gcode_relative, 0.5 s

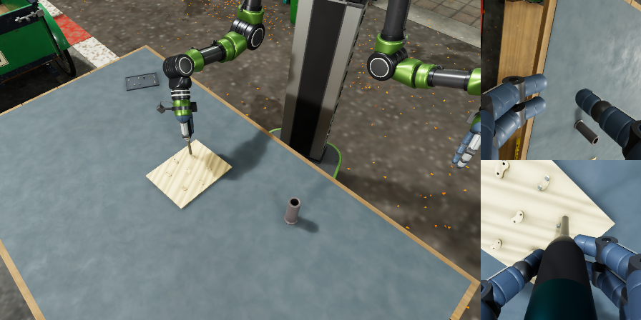R 547 -275 129, 3 5 -100, -87 -49 -5, 19, tips 0 -19 144, 12 19 146, -12 16 146. L 400 542 257, 54 -8 -84, 82 -15 55, 26, tips 0 22 146, 12 -21 147, -12 -21 147. Base. Camera 1194 251 992, -56 -28 -78, -44 90 0

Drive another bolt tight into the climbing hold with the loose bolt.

T1 G91 G1 X0.7 Y0.3 Z5.2 A0.0 B0.0 C0.0 S4.4
T2 G91 G1 X0.0 Y0.0 Z0.0 A0.0 B0.0 C0.0 S26.0
